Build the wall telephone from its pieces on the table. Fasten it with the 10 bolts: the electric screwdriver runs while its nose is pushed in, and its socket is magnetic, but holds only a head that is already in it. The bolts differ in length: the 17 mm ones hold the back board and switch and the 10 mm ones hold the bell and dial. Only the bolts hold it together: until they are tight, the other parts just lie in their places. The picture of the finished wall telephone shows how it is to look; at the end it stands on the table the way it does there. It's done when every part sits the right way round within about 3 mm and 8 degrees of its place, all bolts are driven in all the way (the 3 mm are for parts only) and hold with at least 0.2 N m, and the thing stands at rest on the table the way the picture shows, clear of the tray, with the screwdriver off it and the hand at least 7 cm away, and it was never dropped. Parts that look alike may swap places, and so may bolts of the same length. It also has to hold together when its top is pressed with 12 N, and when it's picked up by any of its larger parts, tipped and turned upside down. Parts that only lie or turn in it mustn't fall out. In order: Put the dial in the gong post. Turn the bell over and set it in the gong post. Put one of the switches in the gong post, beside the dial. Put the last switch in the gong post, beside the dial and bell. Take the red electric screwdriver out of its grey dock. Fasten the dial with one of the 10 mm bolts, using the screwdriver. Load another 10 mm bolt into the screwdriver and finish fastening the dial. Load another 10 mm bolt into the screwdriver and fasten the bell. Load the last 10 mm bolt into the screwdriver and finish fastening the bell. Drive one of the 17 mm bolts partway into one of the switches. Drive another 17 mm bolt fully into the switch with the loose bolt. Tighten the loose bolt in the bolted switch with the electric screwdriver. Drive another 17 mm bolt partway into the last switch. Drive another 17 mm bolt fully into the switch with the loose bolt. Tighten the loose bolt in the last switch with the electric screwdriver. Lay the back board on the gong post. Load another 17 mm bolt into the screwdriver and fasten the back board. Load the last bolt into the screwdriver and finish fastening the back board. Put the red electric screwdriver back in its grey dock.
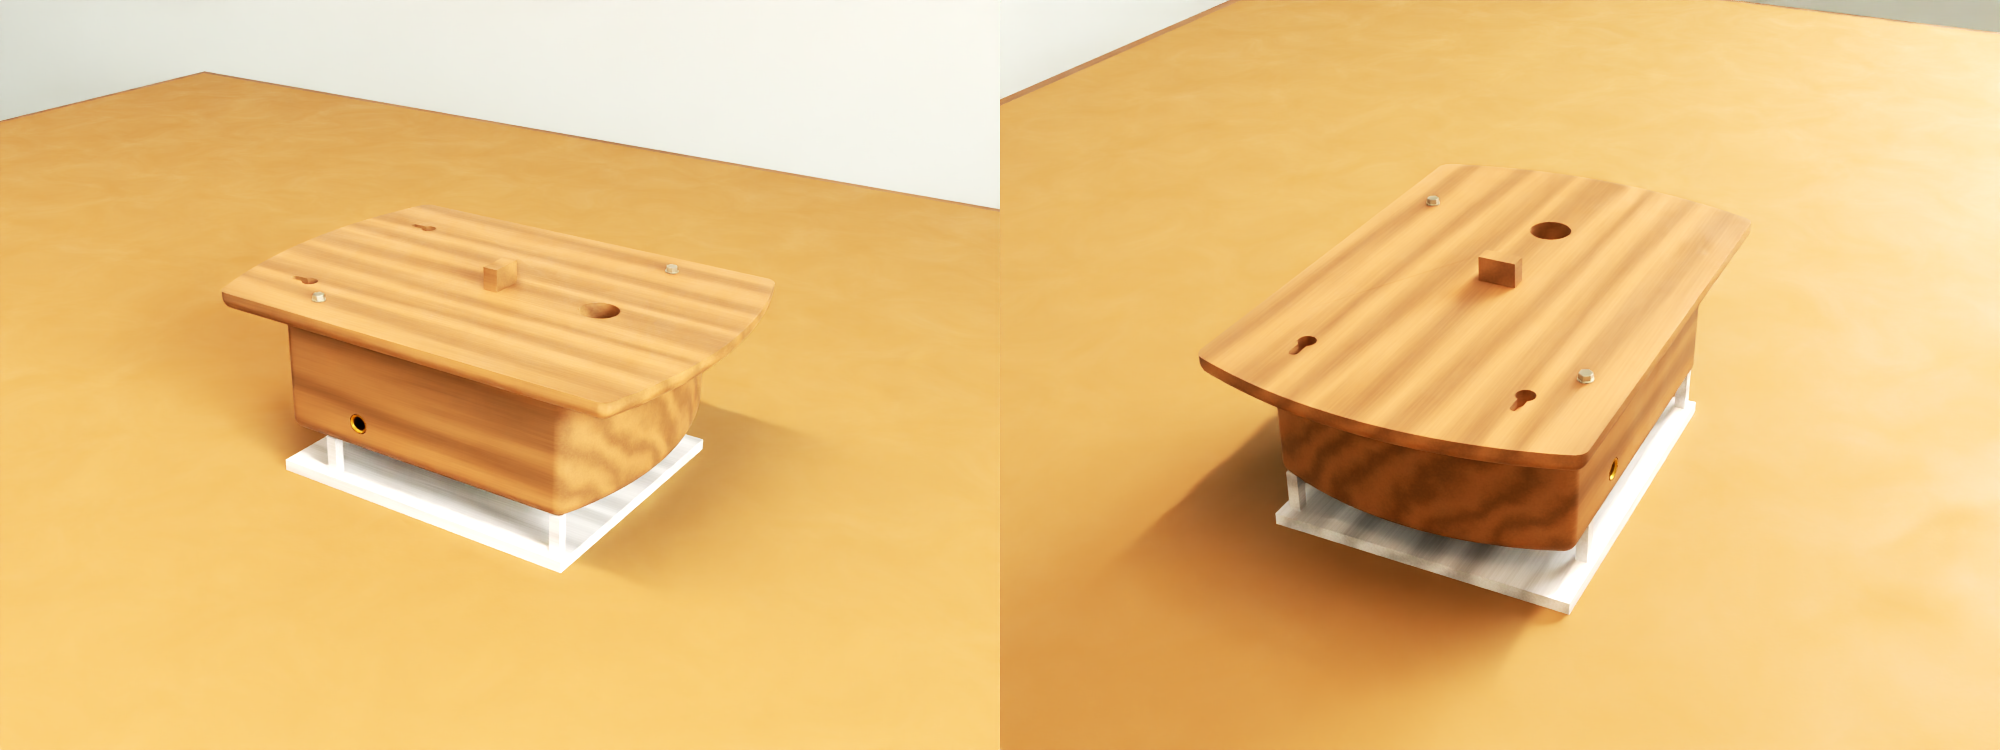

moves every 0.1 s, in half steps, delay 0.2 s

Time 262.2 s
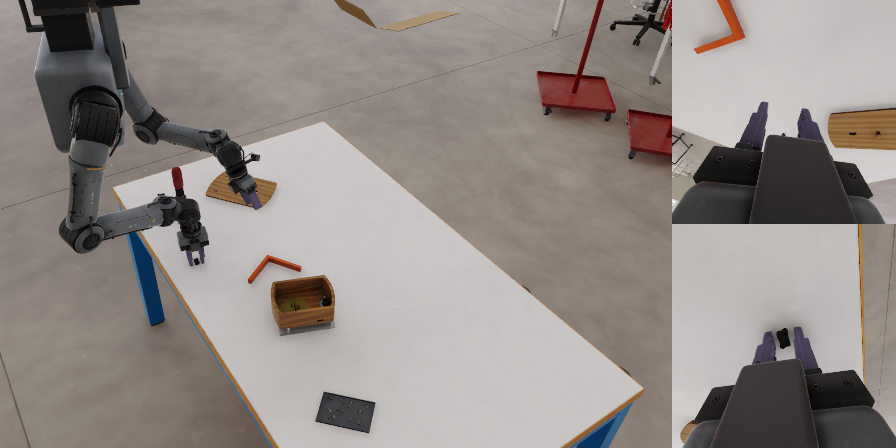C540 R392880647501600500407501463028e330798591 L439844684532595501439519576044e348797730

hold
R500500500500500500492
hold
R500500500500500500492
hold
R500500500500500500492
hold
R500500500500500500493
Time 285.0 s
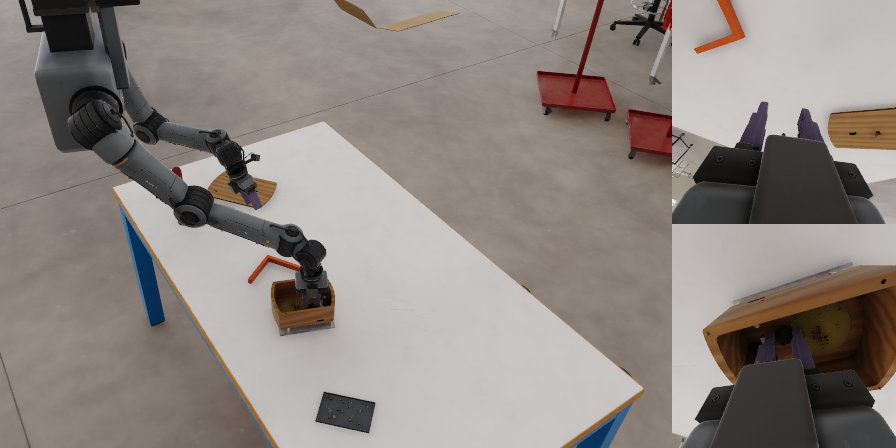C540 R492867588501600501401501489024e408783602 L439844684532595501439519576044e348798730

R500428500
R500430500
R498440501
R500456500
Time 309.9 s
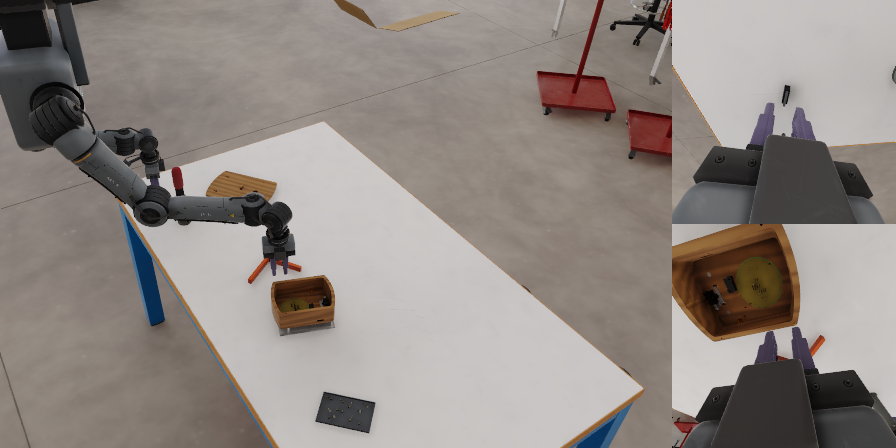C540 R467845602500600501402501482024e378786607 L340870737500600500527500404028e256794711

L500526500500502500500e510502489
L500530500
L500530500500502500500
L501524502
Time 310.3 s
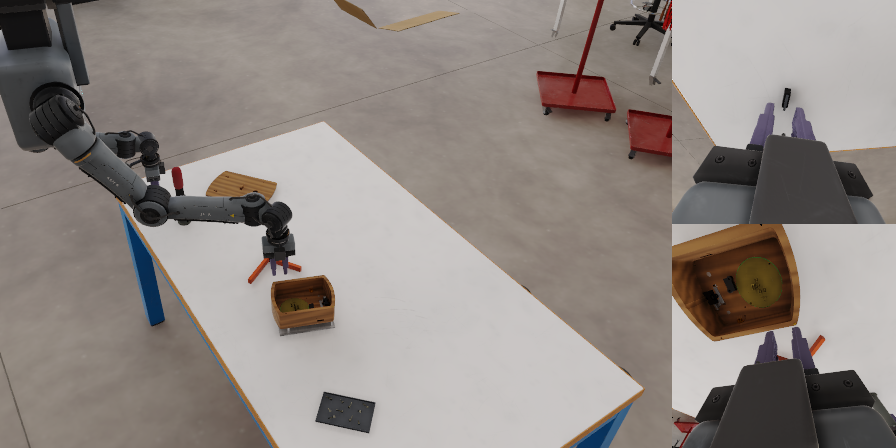C540 R467845602500600501402501482024e378786607 L340875737500600500526500403028e258795709

L501518502
hold
hold
hold
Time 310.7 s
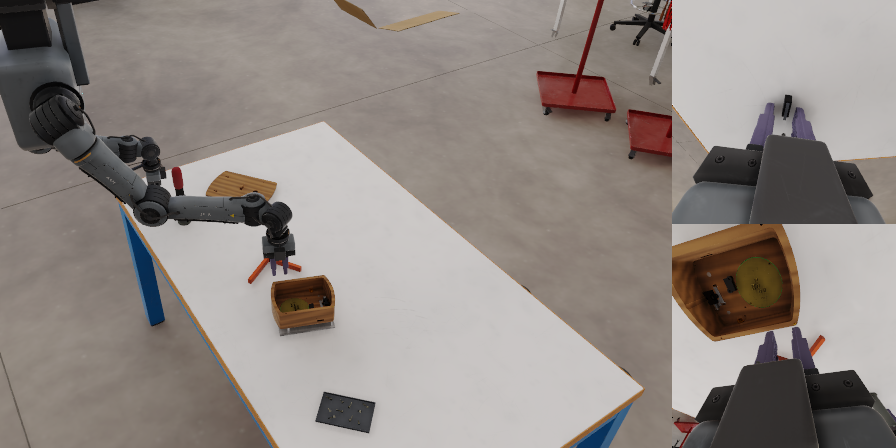C540 R467845602500600501402501482024e378786607 L340879737500600500525500403028e260795708

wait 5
L500500500500500500492
hold
hold
hold
hold
L500500500500500500492
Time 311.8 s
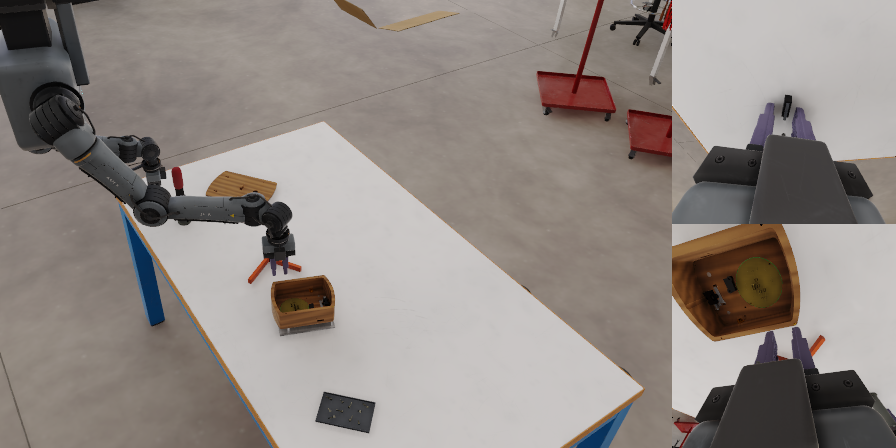C540 R467845602500600501402501482024e378786607 L340879737500600500525500403020e259795708

hold
L500500500500500500495
hold
L500500500500500500497
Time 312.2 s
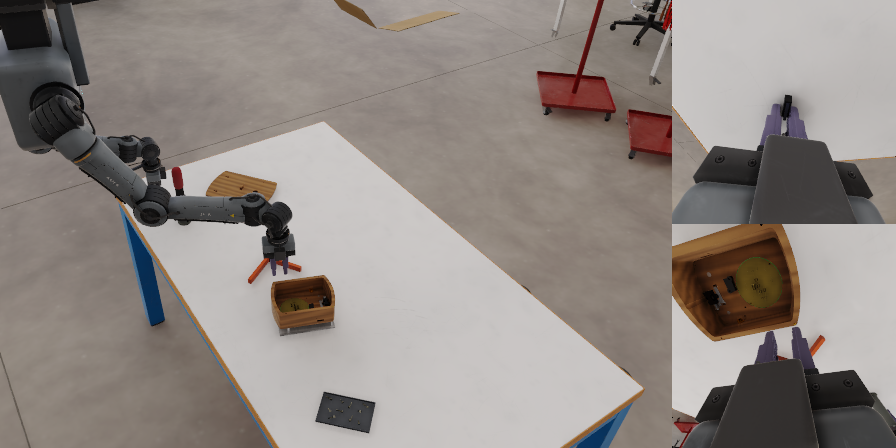C540 R467845602500600501402501482024e378786607 L340879737500600500525500403009e259795708

hold
L500500500500500500497
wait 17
L500496500
L498488501
L498476501
L500462500
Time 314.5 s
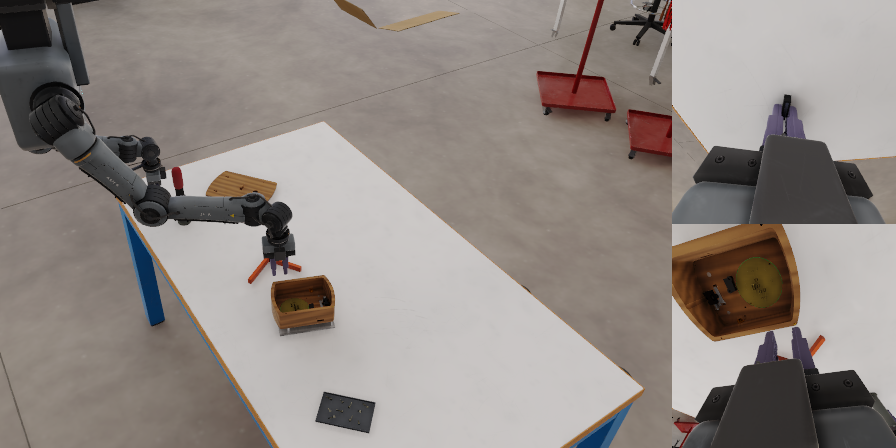C540 R467845602500600501402501482024e378786607 L340878737500600500525500403009e259795709

L500446500
L500434500
L500426500
L500424500
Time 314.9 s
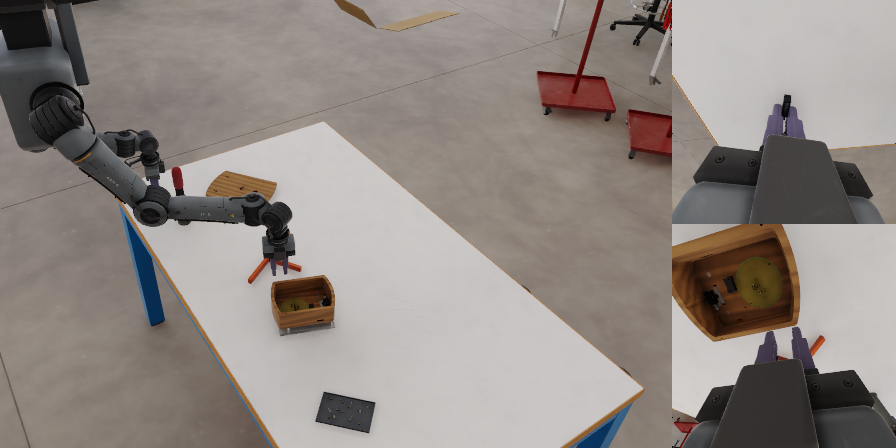C540 R467845602500600501402501482024e378786607 L340868737500600500525500403009e255794711

L500430500
L500438500
L500454500
L498472501
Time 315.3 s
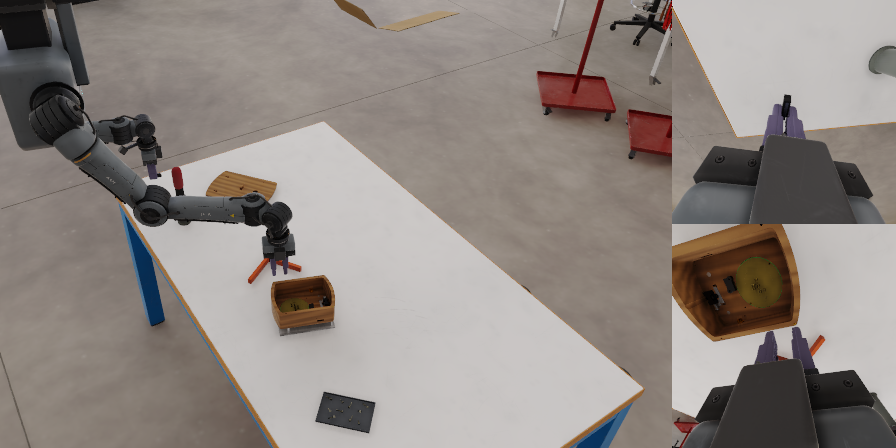C540 R467845602500600501402501482024e378786607 L340852737500600500525500403009e252793716

L499486498
hold
hold
hold
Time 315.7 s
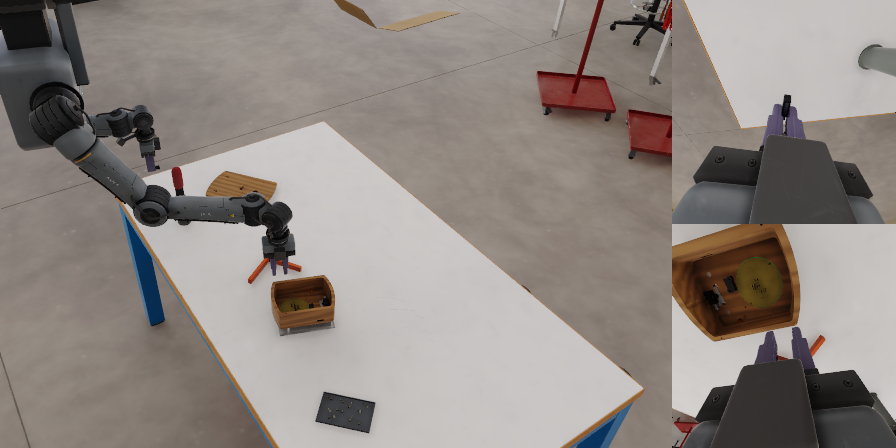C540 R467845602500600501402501482024e378786607 L340846737500600500525500403009e252793717

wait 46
B503498501
B511490506
B522479512
B532471516
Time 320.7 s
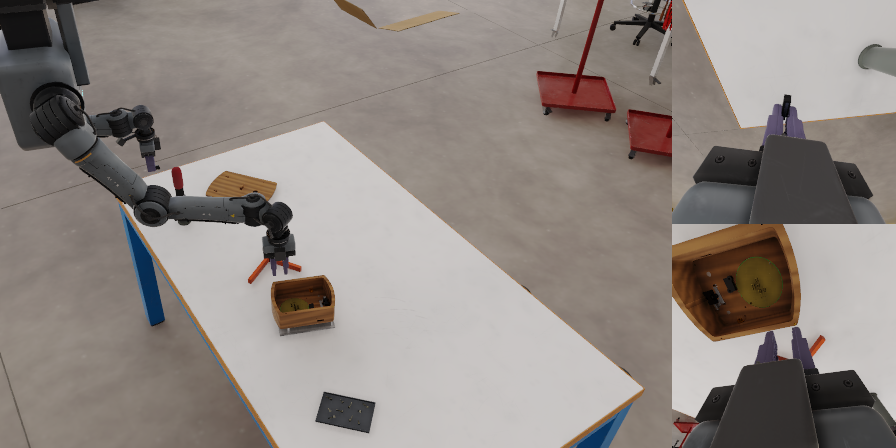C540 R468846603500600501402500482024e381786606 L341846737500600500526500403009e254793715

B535469518
B531472516
B522480511
B510491505
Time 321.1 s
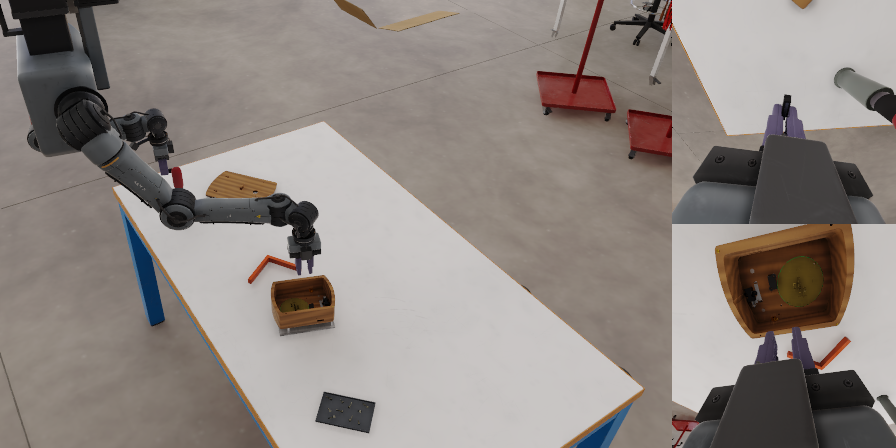C540 R491845603501600501403501477024e401786603 L356846730500600500531500405009e269793706

hold
hold
hold
hold
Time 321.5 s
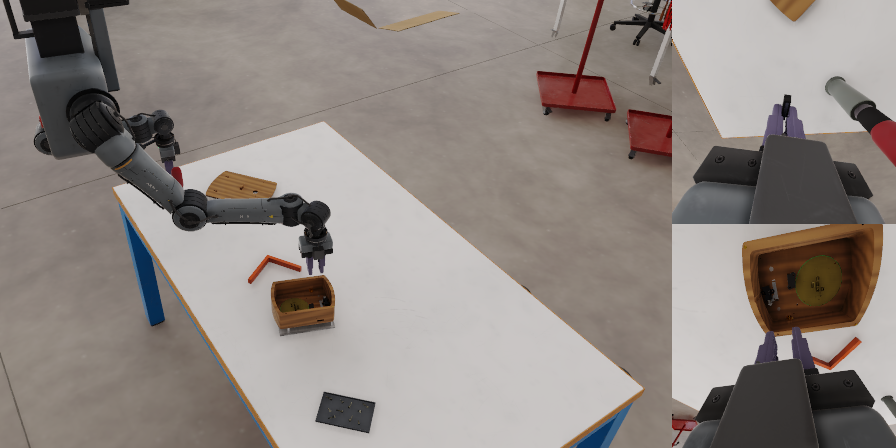C540 R493846604500600501403500476024e405786603 L358846730500600500532500405009e271793704

hold
hold
hold
hold
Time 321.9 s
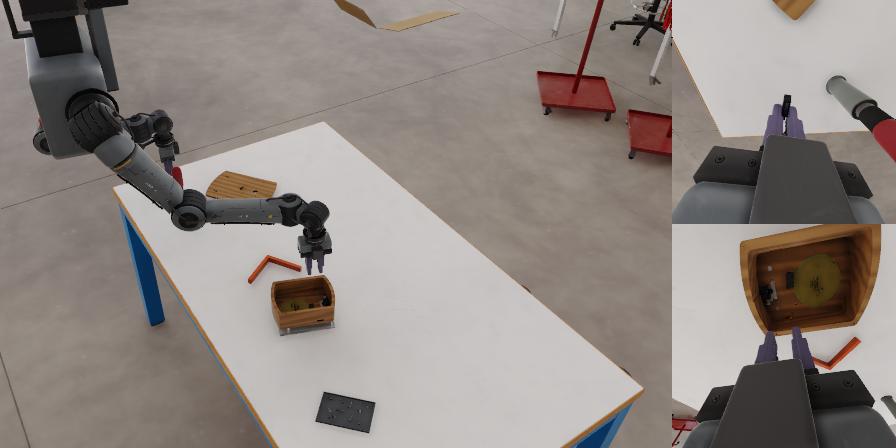C540 R493845604500600501403501476024e405786603 L358846730500600500532500405009e271793704

hold
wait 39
L507496503502500498500
L517492505505502495500
L535484512512504489500
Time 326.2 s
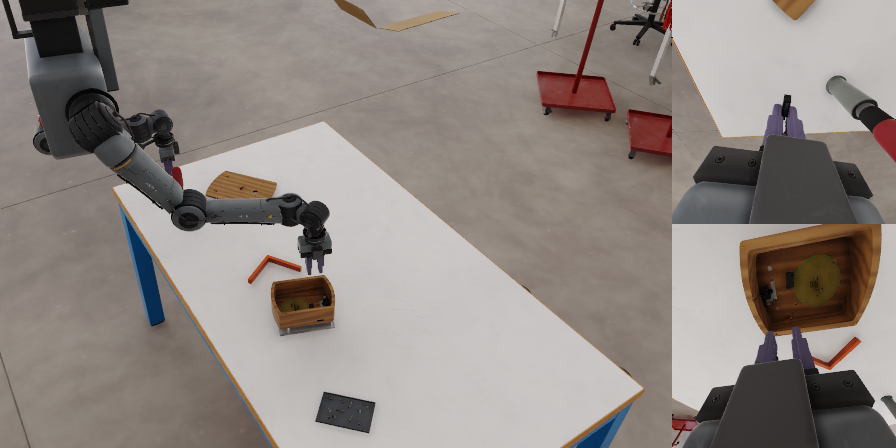C540 R493845604500600501403501476024e405786603 L358846730501600500532500405009e271793704

L553474520517506482500
R499496504500498498500 L570464525522508477500
R493488507499494494504 L584460524528508474500
R485476519499488486500 L591460525527510472500
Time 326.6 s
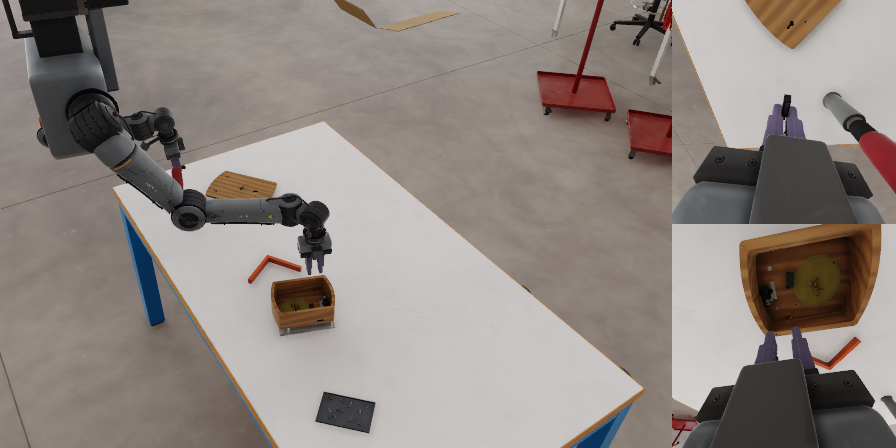C540 R493845604501600501403501475024e404786603 L370840733513598513528509404009e272793720

R478462533498482478500 L592460523525510471500
R471448540497476474500 L592462511521512469500
R467438551496470468500 L595462504516514468500
R462434556497468466500 L598464491510516469500
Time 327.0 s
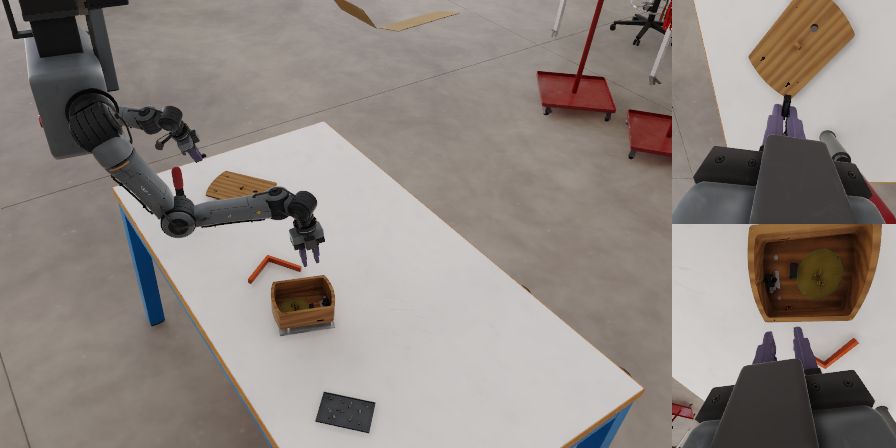C540 R489837610516599500408515463028e393793600 L390832738535589530524522406009e286786755

R459434553497468466500 L597468483506518470500
R461434552495468464500 L594470471502520469500
R463434552495466464500 L591472466498520470500
R464432554497466466500 L585478457495522474500
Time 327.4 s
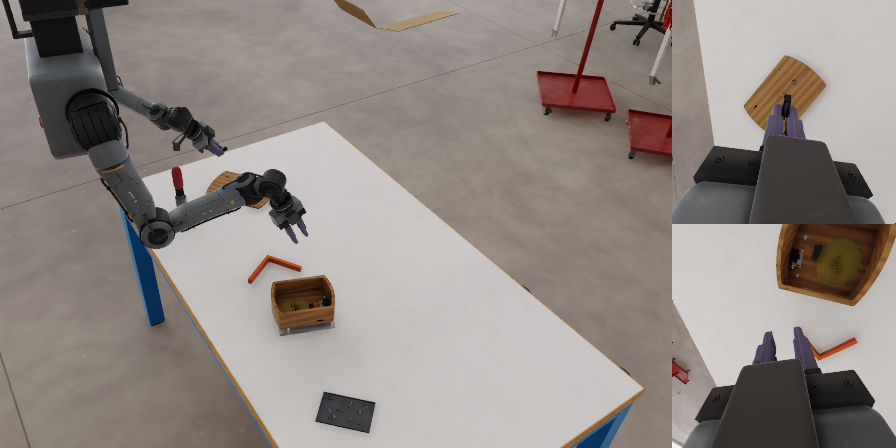C540 R480822622541591504427536441028e377799595 L411824735558576529517523404009e305778770

R464430554497468466500 L577482444491524477500
R464434554497468464500 L570486433486526480500e524520475
R461444550497466466500 L569492425482530483500
R460464547499466465500e396508543 L564496420481530487500
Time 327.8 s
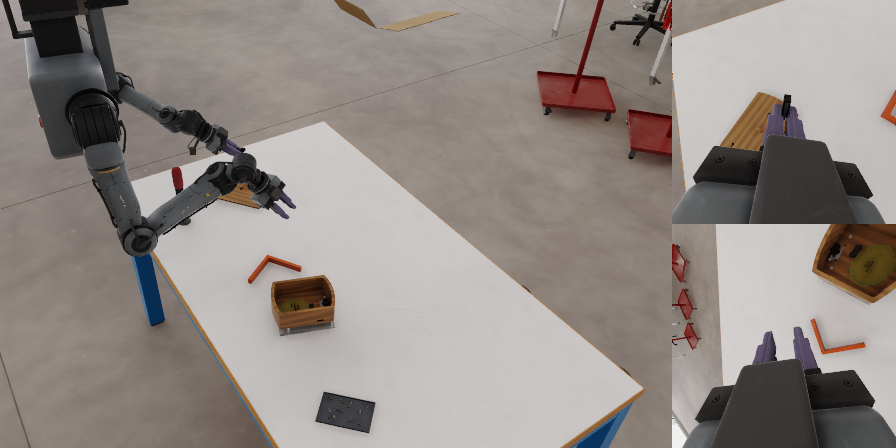C540 R472806634562577515456550425028e365801590 L428820724574566513504515401009e312781767

R461486540501466465500e369500579 L559496417482530489500
R461504530502466467500e374488574 L551498419482530491500
R462520524502464469500e409484514 L543502420481530496500
R460530522504462471500 L538504413481532498500
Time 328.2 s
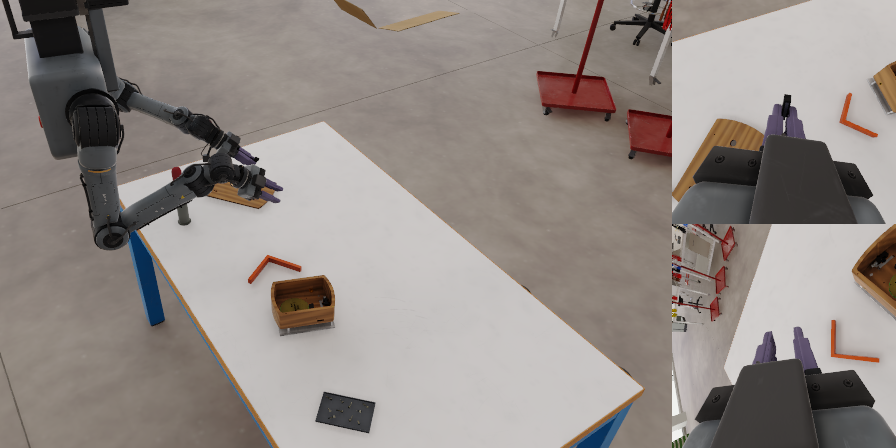C540 R463802643574560532491556418028e341801602 L441820707580559487482503402009e320786760

R456532523506460470500 L532508402480534502500
R454534525506460468500 L523512400480536504500
R458532527504462469500 L521512400481536506500e565496469
R466528525505466473500 L520510404481536508500
